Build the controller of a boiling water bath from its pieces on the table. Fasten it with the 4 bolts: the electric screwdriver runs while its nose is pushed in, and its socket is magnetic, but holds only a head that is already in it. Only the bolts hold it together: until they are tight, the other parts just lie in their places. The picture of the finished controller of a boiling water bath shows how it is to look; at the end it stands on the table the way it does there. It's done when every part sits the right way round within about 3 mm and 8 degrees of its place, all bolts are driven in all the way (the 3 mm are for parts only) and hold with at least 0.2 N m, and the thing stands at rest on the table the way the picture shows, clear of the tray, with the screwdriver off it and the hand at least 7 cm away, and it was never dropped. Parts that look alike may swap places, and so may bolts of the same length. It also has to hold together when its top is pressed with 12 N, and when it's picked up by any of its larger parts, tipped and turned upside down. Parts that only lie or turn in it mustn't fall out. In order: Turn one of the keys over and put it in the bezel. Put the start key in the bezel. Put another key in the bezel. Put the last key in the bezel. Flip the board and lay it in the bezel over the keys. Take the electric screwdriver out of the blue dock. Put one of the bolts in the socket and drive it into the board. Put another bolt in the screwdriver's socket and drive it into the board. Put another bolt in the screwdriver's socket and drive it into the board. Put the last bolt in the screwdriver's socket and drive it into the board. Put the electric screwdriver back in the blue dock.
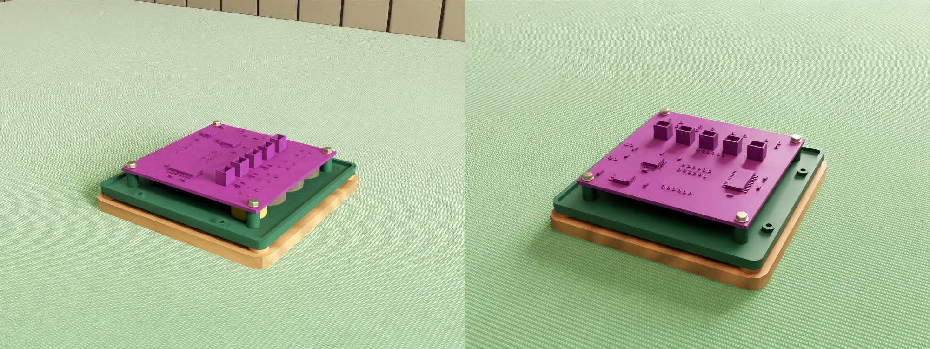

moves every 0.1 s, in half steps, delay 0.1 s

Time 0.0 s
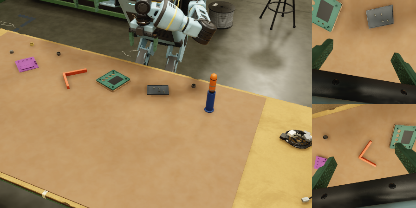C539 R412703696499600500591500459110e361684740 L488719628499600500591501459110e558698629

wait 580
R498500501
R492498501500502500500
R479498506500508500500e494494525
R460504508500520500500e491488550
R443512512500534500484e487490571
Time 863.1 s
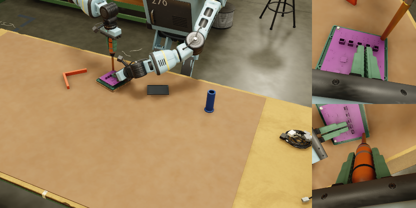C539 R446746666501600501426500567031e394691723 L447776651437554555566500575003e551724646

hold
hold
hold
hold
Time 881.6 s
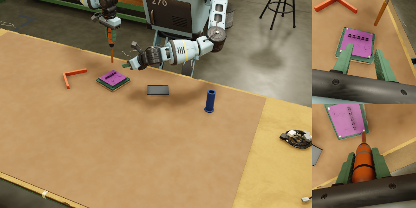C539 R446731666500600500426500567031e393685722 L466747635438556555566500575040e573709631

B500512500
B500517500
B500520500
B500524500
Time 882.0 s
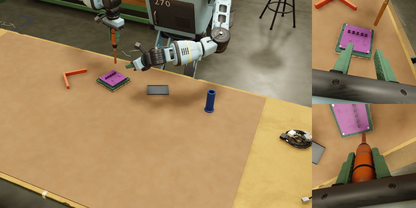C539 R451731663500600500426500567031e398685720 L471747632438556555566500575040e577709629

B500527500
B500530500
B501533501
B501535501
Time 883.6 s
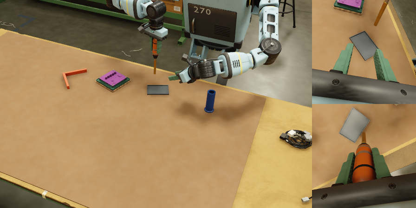C539 R504731639500600501426500567031e450685696 L524747608437555555566500575040e630709606

B500518500
B500514500
B500510500
B500506500
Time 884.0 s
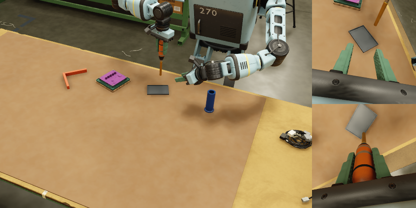C539 R511731636500600501426500567031e457685693 L531747605437555555566500575040e637709602

hold
hold
hold
hold
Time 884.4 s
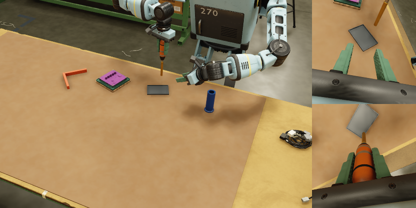C539 R511731636500600500426500567031e459685692 L532747605437556555566500575040e638709602

hold
hold
hold
hold
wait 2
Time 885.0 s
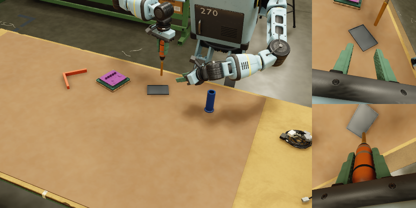C539 R512731636500600500426500567031e459685692 L532747605437556555566500575040e638709602

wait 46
R500496500 L504500499
R502488499 L511498496499500498500
R507474495 L524494489496500495500
R515458488 L546492479490500491500
R526446478 L569494473486500484500
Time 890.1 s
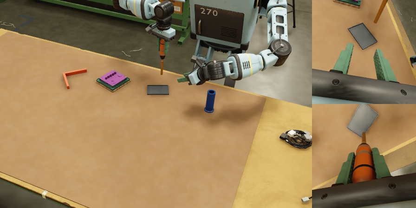C539 R512729636500600500426500567031e459684691 L534747604438557554566500575040e640708601

R541444468 L586500468481500477500
R551448460e536462442 L598504466475500473500
R560458455e542450440 L603506467475500471500
R567466450 L604506469475500471500
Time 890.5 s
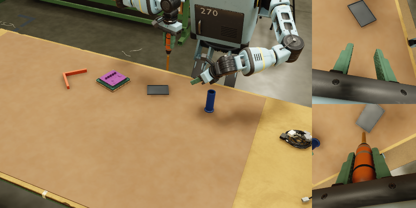C539 R520718629500600501426500567031e465678681 L552747598448573545566500575040e653700598

R572476446 L600508472474502469500
R577482442 L599506473475502471500e549454501
R578490440 L600508472475500471500
R578496440 L604506469474500469500
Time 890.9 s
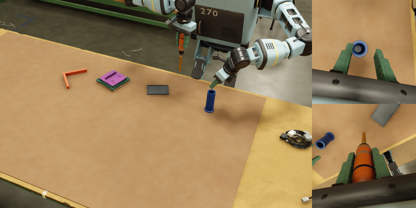C539 R535713618500600501426500567031e478672667 L573748592466589529566501575040e666691598

R578500440 L606508470474500469500
R576504440 L606506470474500469500
R574508445 L603504473477500472500
R569514449 L601502474481500477500
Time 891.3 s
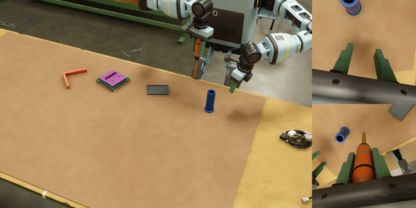C539 R552712605500600501426499567031e495670655 L596750585487599510566501575040e677685600

R561518452 L602504476488500485500e561484527
R553524459 L598504477495500491500
R541524468 L597502480
R529522479 L594502483499500498500
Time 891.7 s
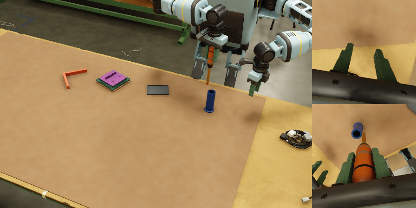C539 R566716595500600501426499567031e512671649 L618750580499600501566500575040e690682606

R515516488 L587502483
R506510494 L577502485
L564502487
L544502492
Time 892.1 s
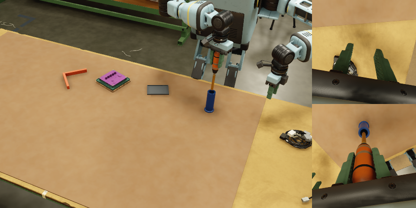C539 R570720591500600501426500567031e517673647 L637751576499600500566500575040e703682615

L526500495
L514498497
hold
hold
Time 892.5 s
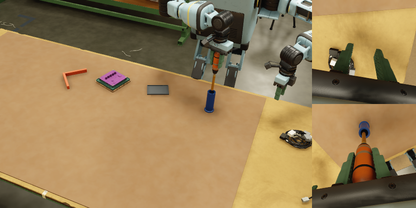C539 R570720591500600500426500567031e517673647 L644751575499600500566500575040e706681618

hold
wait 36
R500504500
R500510500
R501522502
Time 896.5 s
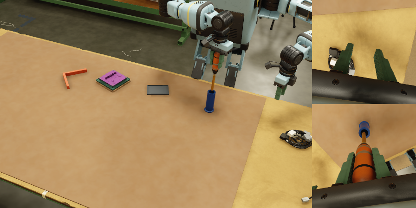C539 R570721591500600500426500567031e517673647 L644751575500600500566500575040e706681618

R499534503
R498550501
R500562500
R500568500
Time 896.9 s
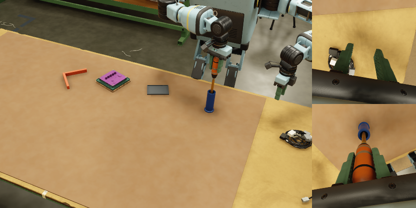C539 R570728592500600501426500567031e516677647 L644751575500600500566500575040e706681618

R500568500
R498562501
R500554500
R500538500
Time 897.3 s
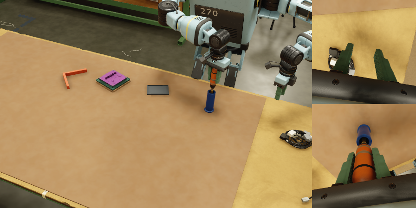C539 R570743592500600501426500567031e517685648 L644751575500600500566500575040e706681618

R501526502
R501518502
R500512500
R500508500
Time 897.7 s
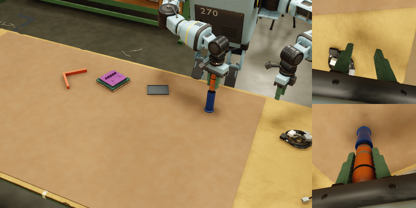C539 R570750592500600500426500567031e517689648 L644751575500600500566500575040e706681618

R503506501
hold
hold
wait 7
R503508501499500498525
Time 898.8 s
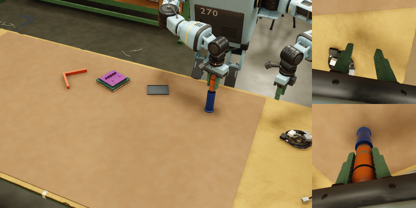C539 R570750591500600500426500567031e517689648 L644751575500600500566500575040e706681618

hold
hold
hold
hold
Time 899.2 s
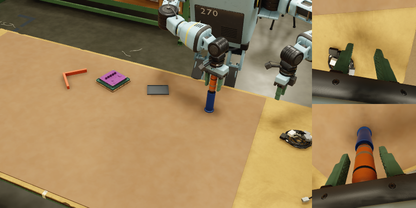C539 R570751592501600500426500567056e517690648 L644751575500600500566500575040e706681618

R499494498
R499488498
R500474500
R501462502
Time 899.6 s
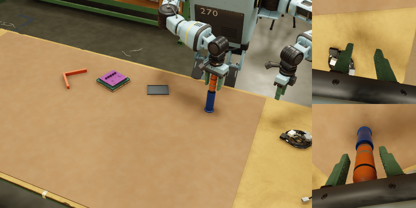C539 R570750591501600500426501567056e517689648 L644751575500600500566500575040e706681618

R500444500
R500432500
R499428498
R499430498
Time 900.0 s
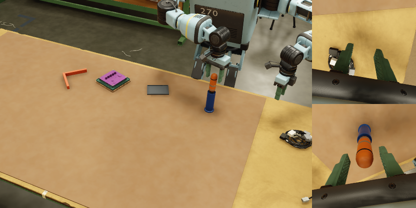C539 R570737591501600500426501567056e516683648 L644751575500600500566500575040e706681618

R500446500
R501464502
R501482502
hold
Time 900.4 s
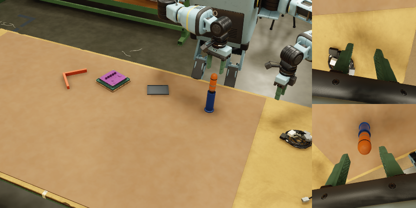C539 R570726591501600500426501567056e516677647 L644751575500600500566500575040e706681618

hold
hold
hold
hold
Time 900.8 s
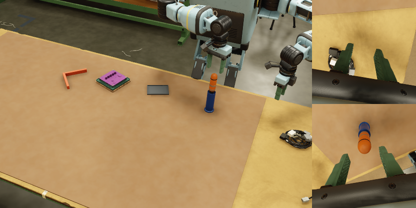C539 R570726592501600500426501567056e516676647 L644751575500600500566500575040e706681618

hold
hold
hold
hold
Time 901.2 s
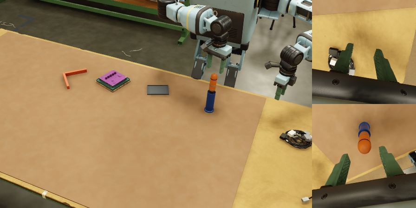C539 R570726592501600500426501567056e516676647 L644751575500600500566500575040e706681618

done
